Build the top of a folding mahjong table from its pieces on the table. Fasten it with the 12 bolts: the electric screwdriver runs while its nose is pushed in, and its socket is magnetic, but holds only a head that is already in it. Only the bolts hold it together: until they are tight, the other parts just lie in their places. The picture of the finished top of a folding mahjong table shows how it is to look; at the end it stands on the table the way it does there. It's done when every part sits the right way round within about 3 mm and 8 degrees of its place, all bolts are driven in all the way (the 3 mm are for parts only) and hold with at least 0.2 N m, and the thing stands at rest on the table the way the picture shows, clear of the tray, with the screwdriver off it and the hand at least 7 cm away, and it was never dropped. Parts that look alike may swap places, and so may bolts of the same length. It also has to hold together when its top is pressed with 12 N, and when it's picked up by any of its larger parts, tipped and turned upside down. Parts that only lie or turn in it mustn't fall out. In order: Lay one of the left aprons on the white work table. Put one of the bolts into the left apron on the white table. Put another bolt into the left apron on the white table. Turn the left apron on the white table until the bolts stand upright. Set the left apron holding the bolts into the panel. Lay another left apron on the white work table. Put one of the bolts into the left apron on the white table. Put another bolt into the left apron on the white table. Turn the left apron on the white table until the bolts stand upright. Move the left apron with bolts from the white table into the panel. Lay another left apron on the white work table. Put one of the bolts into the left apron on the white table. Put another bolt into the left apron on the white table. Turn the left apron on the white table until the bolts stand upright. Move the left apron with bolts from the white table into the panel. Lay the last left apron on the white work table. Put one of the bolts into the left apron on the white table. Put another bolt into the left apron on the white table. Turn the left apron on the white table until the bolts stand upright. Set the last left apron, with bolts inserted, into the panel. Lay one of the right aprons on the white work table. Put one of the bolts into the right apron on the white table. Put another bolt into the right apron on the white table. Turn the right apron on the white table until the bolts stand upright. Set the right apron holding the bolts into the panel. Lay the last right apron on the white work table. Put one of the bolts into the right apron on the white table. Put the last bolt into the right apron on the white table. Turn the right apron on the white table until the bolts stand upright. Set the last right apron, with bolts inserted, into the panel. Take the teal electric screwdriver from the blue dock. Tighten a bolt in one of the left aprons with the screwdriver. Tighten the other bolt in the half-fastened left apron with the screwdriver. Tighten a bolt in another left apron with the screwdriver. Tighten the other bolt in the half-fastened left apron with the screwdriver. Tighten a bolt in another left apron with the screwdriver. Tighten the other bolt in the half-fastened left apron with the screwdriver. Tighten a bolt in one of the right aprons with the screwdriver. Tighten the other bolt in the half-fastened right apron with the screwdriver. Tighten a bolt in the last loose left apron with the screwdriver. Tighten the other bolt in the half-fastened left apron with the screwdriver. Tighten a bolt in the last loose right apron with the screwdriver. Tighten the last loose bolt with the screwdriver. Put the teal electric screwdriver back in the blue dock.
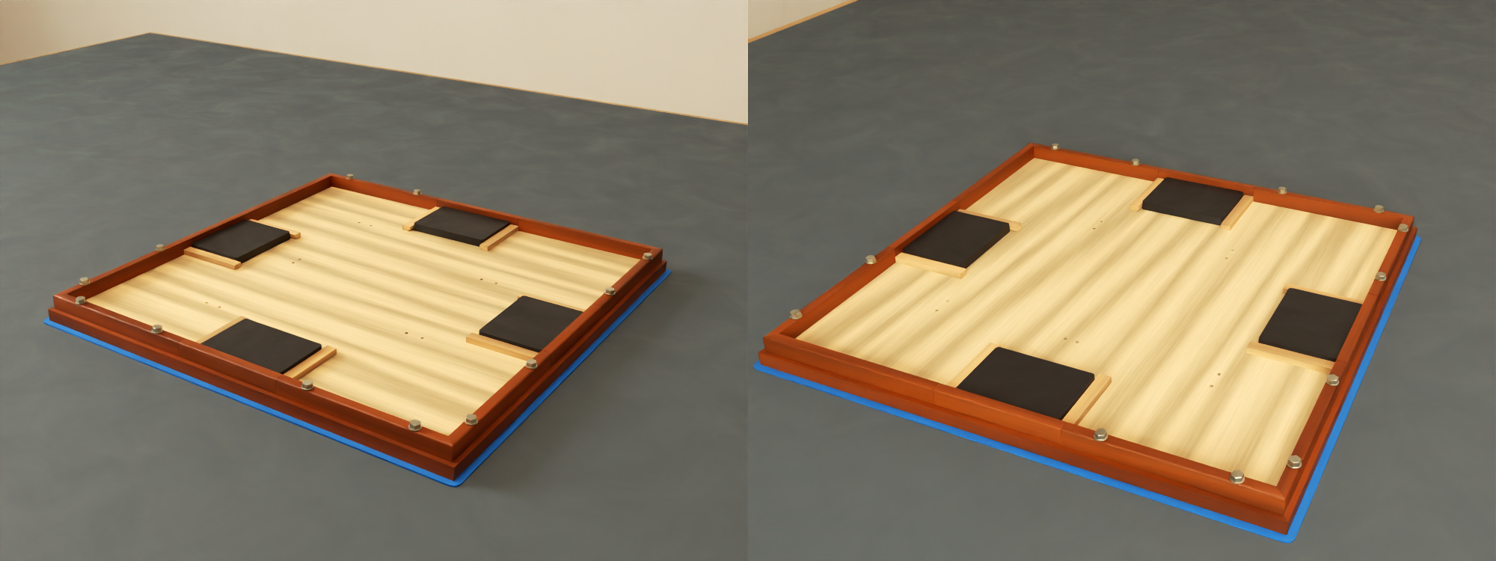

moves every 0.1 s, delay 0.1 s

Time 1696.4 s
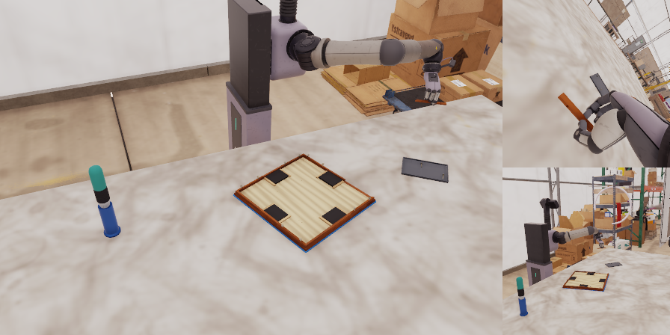C537 R672700622500600501491501400000t515530590i515549591m505538553r491536547e617639598

B549500500
B545500500
B542500500
B539500500
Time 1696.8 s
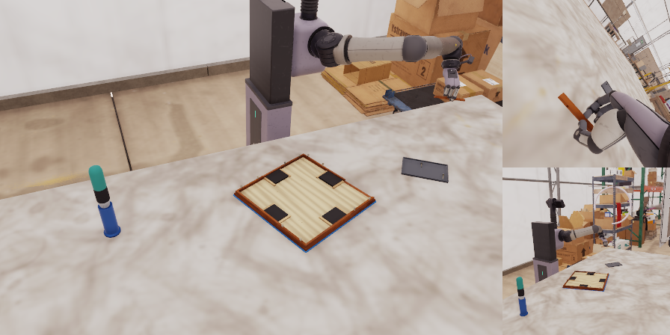C537 R691700629500600501491501400000t515530590i515549591m505538553r491536547e636639606

B536500500
B533500500
B529500500
Rt500506497 B526500500
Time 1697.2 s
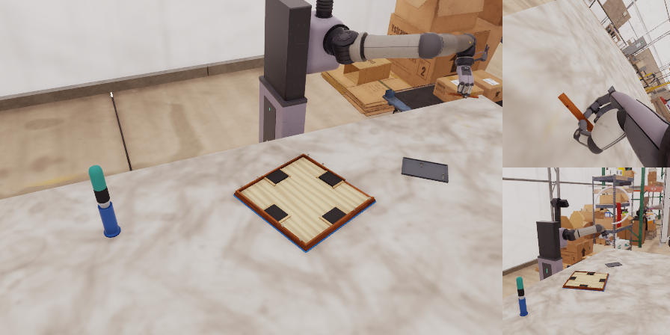C537 R706700635500600501491501400000t515530590i515549591m505538553r491536547e651639612

B522500500
B518500500
B514500500
B510500500
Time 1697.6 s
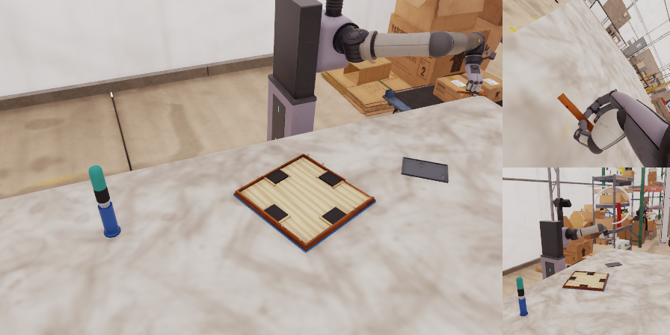C537 R715700639500600501491501400000t515531590i515549591m505538553r491536547e661639616

B507500500
hold
hold
hold
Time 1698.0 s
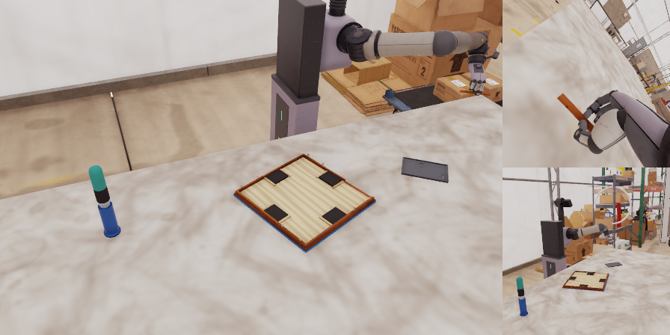C537 R718700640500600501491501400000t515531590i515549591m505538553r491536547e663639617

hold
hold
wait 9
R499502501
R500508501
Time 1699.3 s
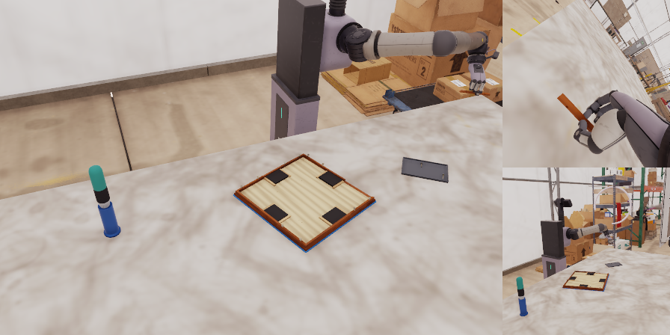C537 R717700640500600501491501400000t515531590i515549591m505538553r491536547e663639617

R500518501e503501506
R501529502
R502537502500501500500
R503541502
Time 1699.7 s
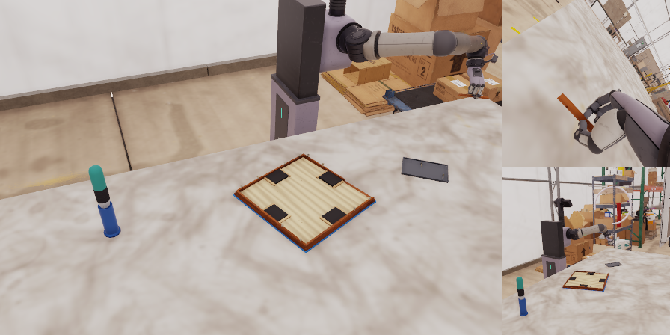C537 R718705640500600501491501400000t515531590i515549591m505538553r491536547e664640618

R502537502
R501529502
R499518501
R499511500t501506497
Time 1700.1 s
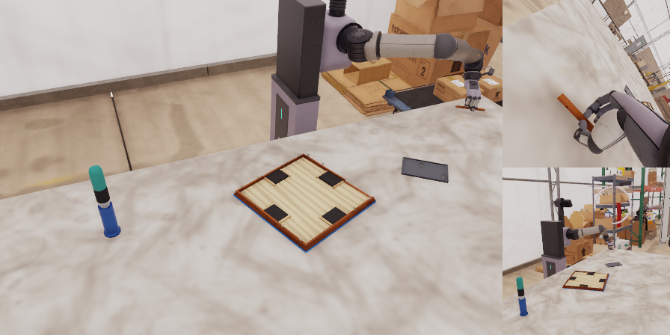C537 R719719641499600501490501401000t515531590i515549591m505538553r491536547e666645623

R499506501
R499504501
R499502501
Ri501495497
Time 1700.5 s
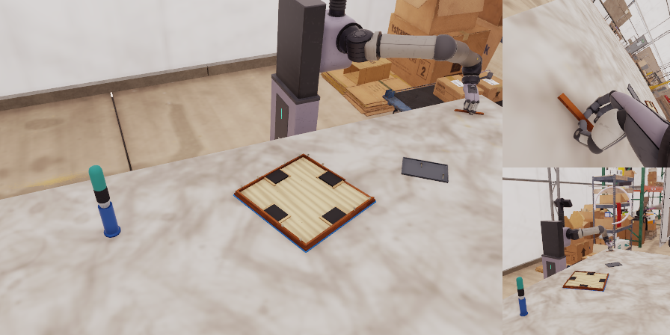C537 R719722641500600501490501401000t515531590i515549591m505538553r491536547e667646623

Rt500503499i500497499
Rt500499500i500501500
Rt500498500i500502500
Rt500497500i500503500
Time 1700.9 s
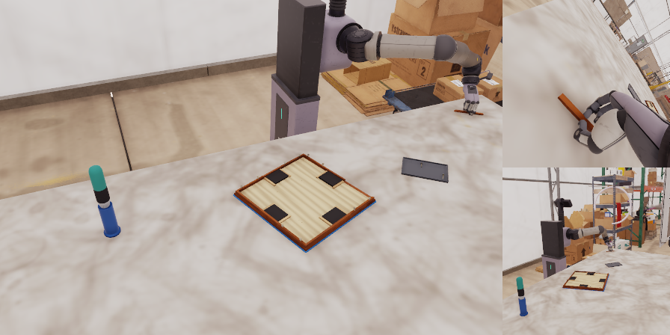C537 R719722641500600501490501401001t515530590i515549591m505538553r491536547e667646623

Rt500497500m500499503r500499503
Rt500499500i500501500m500499506r500498505
Rt500495500i499504500m500499506r500498506
Rm500500505r500499505
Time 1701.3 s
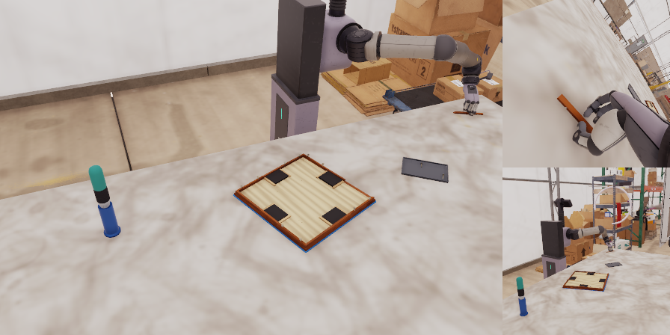C537 R719722641500600501490501401004t515527590i515552591m505536557r491534551e667646623

Rm500500504
Rr500500502
hold
hold
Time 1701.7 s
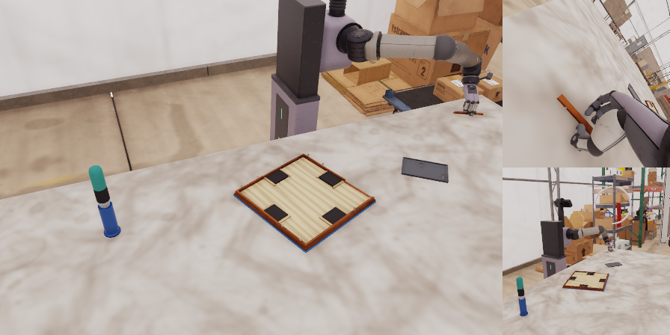C537 R719722641500600501490501401011t515523590i514556592m505536562r491534555e667646623

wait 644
R499497500
R498492499500501499500
R497488499
Re499486503
Re501478512
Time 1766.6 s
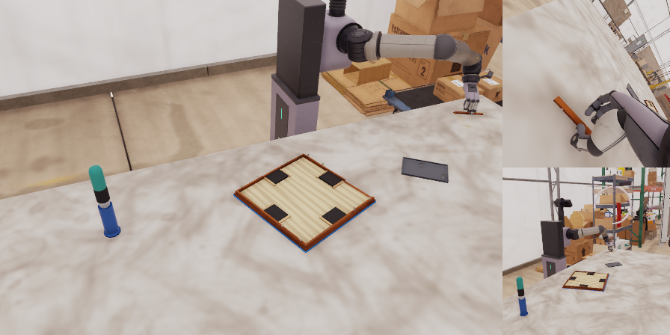C537 R718720640500600501489501401011t515523590i514556592m505536562r491534555e666644622

Re503473521
Re502472525
Re501474528
Re501476531
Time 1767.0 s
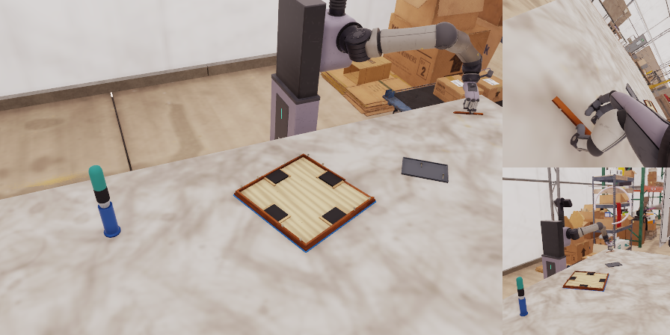C537 R718720640500600501489501401011t515523590i514556592m505536562r491534555e667637628

R499498500e500478533
R499498500e499480535
Re499483537
Re498487539
